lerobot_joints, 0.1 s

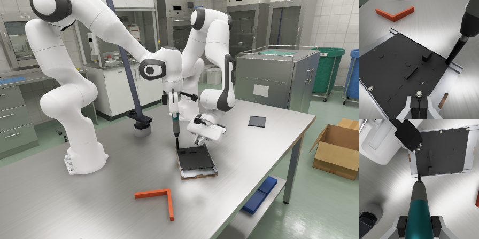R joints 28 -13 26 151 8 41 2, 310 -26 217, 0 -1 -100, 71 -71 1, 31. L joints -2 26 32 146 111 38 7, 377 57 48, 0 -82 -57, -100 1 -1, 2. Camera 964 -656 585, -64 65 -41, 73 69 -5
{"right_j1.pos": 27.7, "right_j2.pos": -12.9, "right_j3.pos": 26.3, "right_j4.pos": 150.7, "right_j5.pos": 7.7, "right_j6.pos": 41.5, "right_j7.pos": 2.4, "right_grip.pos": 39, "left_j1.pos": -1.8, "left_j2.pos": 25.9, "left_j3.pos": 31.8, "left_j4.pos": 145.9, "left_j5.pos": 111.0, "left_j6.pos": 38.0, "left_j7.pos": 6.6, "left_grip.pos": 2}

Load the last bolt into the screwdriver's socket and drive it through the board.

{"right_j1.pos": 27.7, "right_j2.pos": -12.4, "right_j3.pos": 26.3, "right_j4.pos": 150.6, "right_j5.pos": 7.8, "right_j6.pos": 41.7, "right_j7.pos": 2.4, "right_grip.pos": 0, "left_j1.pos": -1.3, "left_j2.pos": 27.8, "left_j3.pos": 31.3, "left_j4.pos": 144.9, "left_j5.pos": 111.9, "left_j6.pos": 37.8, "left_j7.pos": 5.3, "left_grip.pos": 1}
